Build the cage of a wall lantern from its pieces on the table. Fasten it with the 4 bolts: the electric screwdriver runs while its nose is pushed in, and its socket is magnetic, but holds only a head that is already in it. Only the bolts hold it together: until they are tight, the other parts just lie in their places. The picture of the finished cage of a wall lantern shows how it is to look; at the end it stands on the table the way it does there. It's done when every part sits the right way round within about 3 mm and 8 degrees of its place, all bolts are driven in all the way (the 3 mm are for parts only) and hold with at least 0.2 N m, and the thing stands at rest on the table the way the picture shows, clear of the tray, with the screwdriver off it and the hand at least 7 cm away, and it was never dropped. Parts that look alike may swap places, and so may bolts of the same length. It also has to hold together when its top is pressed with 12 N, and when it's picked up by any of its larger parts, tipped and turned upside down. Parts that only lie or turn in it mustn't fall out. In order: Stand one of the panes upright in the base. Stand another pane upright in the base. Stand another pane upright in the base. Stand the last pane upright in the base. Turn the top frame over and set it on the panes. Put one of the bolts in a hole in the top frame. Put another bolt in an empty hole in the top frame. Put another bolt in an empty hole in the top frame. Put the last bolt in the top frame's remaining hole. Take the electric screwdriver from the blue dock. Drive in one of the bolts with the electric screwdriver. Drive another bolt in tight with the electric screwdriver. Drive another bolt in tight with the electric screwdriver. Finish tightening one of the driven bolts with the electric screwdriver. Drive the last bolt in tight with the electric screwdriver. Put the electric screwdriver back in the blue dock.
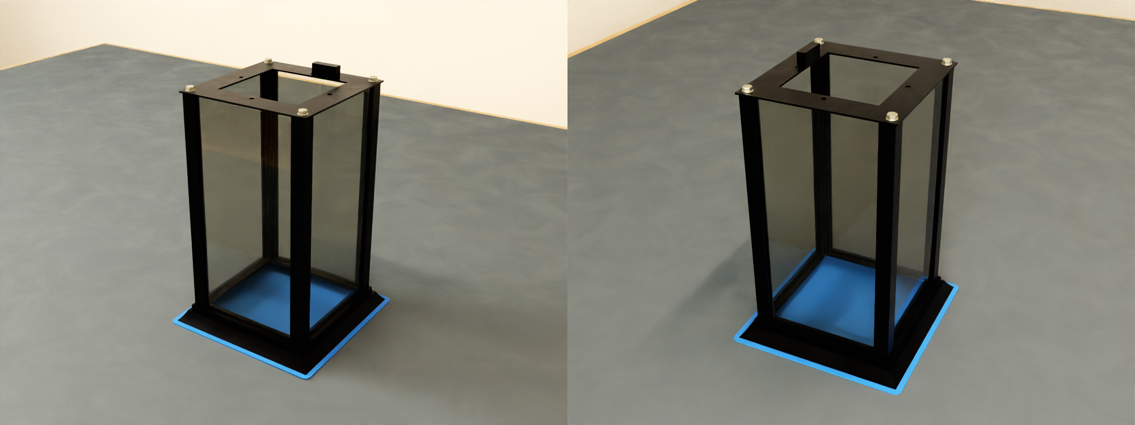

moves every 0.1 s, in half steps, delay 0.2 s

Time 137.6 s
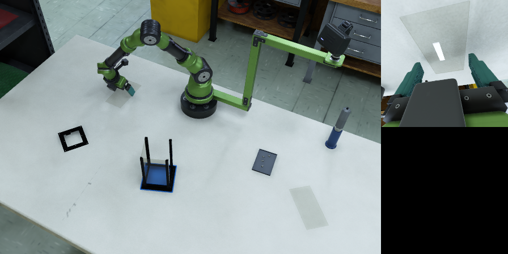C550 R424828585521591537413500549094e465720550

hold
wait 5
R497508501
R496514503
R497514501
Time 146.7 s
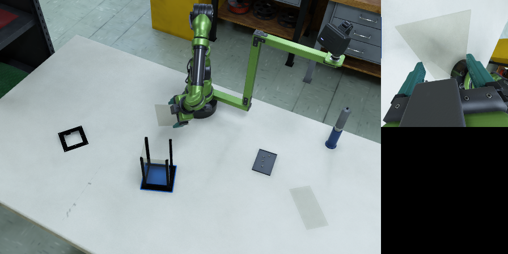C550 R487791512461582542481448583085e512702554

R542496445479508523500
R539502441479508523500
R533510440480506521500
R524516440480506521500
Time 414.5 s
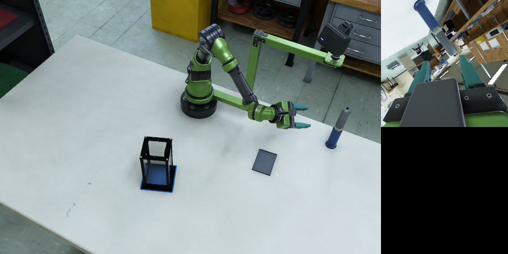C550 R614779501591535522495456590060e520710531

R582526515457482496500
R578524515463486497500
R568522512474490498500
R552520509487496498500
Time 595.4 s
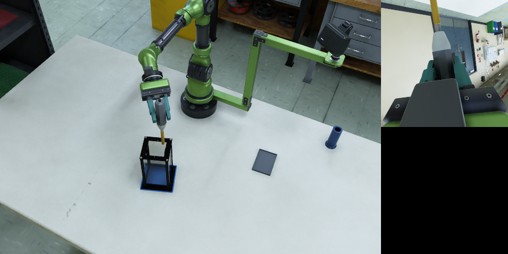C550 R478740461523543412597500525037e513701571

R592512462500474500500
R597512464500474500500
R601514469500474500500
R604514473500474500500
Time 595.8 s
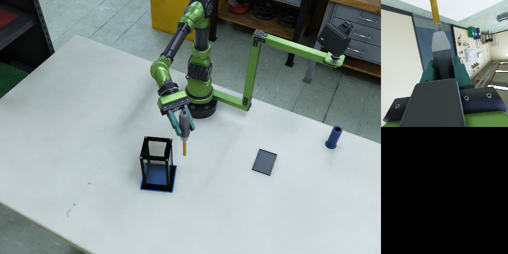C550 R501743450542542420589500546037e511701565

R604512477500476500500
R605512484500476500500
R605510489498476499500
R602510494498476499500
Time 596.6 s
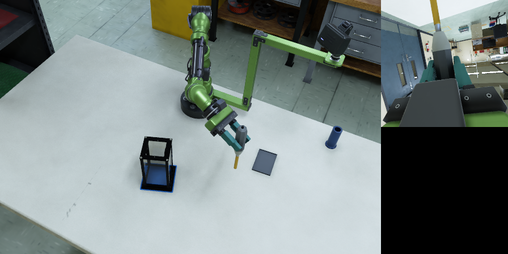C550 R548749443569542441565500576037e511702552

R600512520500478500500
R602514525501478498500
R602514530500478500500
R598510532498478499500
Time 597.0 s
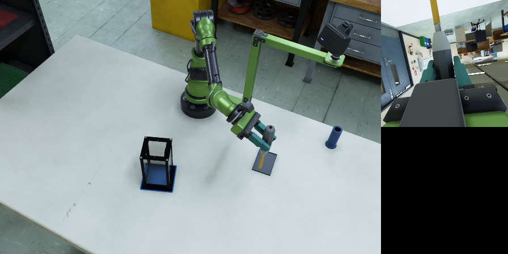C550 R570752446578543454551500586037e513704546

R594510537500478500500
R593508541500478500500
R595508547500478500500
R594510548500478500500
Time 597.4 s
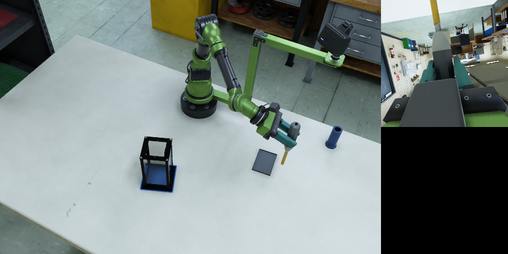C550 R592754453585543468535500594037e516705541

R593510550501478498500
R590514553501480498500
R586516556498480499500
R582510563498480499500
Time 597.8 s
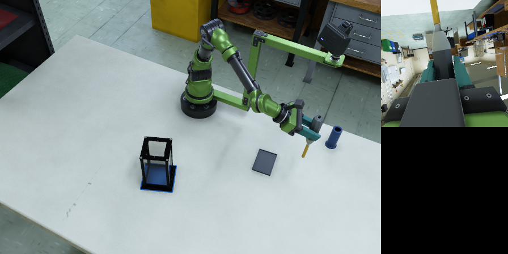C550 R613757464589542483519500598037e521708536

R578504567500480500500
R576504571500480500500e536510496
R575504572500480500500
R570506579500480500500e526512489
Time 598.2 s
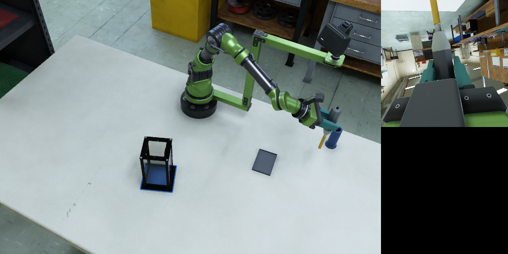C550 R632759478590542496504501600037e527710533

R563508582500480500500
R557506581501480498500e517514484
R555506585501480498500e515518479
R550510577500482500500e516520477
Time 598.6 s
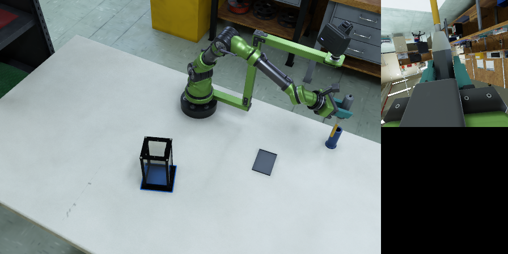C550 R647761495590543511488501599037e534713531

R546516568500486500500e519522476
R526526538500492500500
R508528511
R498518499
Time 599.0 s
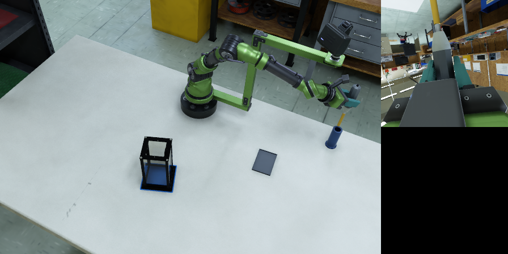C550 R657764510588543521477501597037e538717526

hold
hold
hold
hold
hold
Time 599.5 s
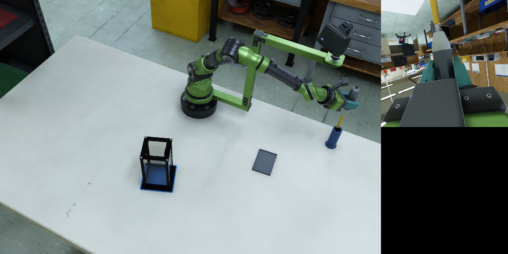C550 R658768511588543522476501597037e538719524

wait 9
R500500500501500498500
R502510496
R502522492
R499532493499500497500
R497542496
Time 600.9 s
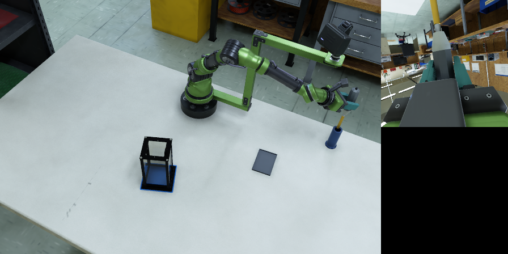C550 R658770511588542522475501597037e539720523

R497548501
R496552503
R499552502
R503550499
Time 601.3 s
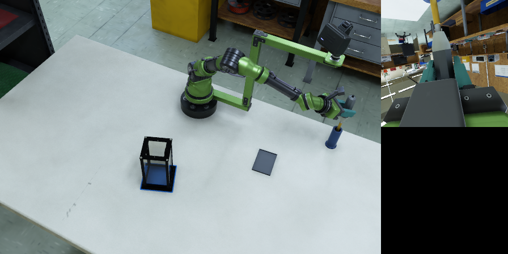C550 R658780510589541522476501597037e538724517

R503544499
R501536503
R499526502
R500518500
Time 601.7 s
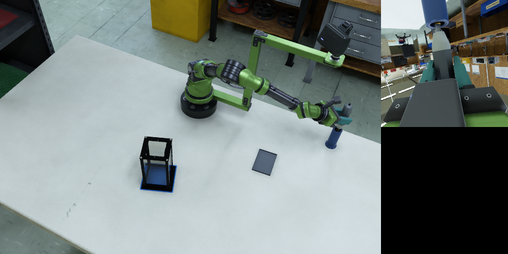C550 R658790510588541522476501597037e539732511

R498512499
R498506499
R500504500
R500504500
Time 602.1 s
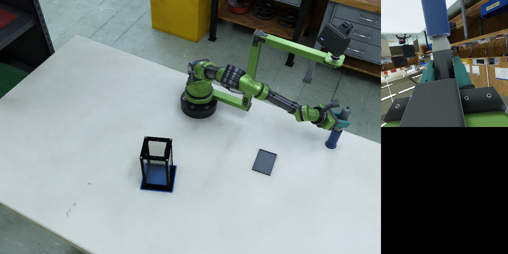C550 R658794510588541522476501597037e539735508

hold
hold
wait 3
R502502501500502500525
hold
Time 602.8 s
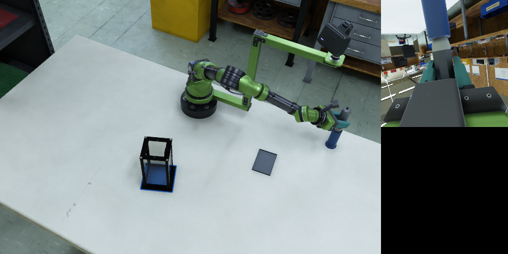C550 R658795510588541522476501597037e539736507

R500502500500500500500
hold
R500500500
hold
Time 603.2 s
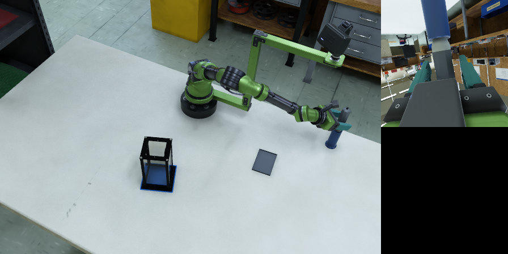C550 R658795511588541521476501597062e539736507

R496498500
R477486497
R459474492
R446464486
R442456481
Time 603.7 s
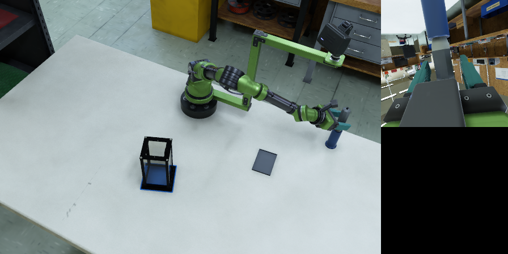C550 R656794510589541521476501597062e537735507

R452458484
R467468490
R484484496
R496496500
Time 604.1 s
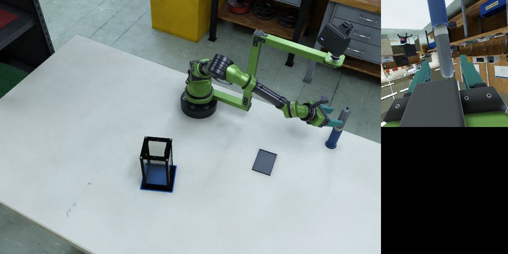C550 R645785507589541521476501597062e527725512

hold
hold
hold
hold
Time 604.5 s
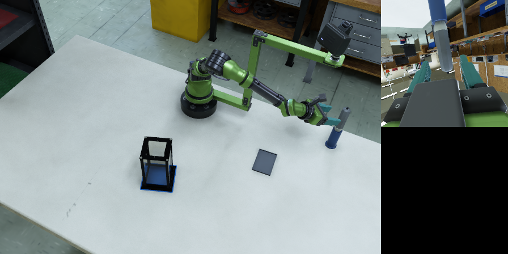C550 R642783507589541521476501597062e526723513

hold
hold
hold
hold
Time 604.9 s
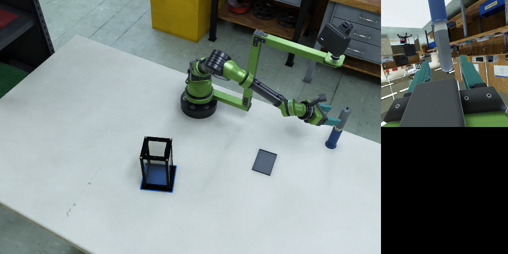C550 R642783506589541521476501597062e526723513

hold
hold
hold
hold
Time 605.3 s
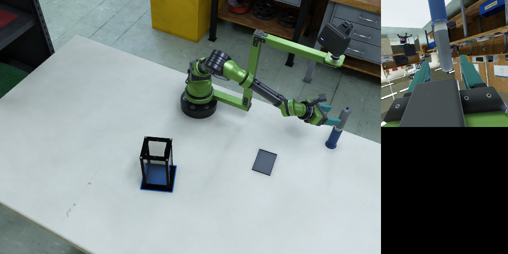C550 R642783506589541521476501597062e526723513

done
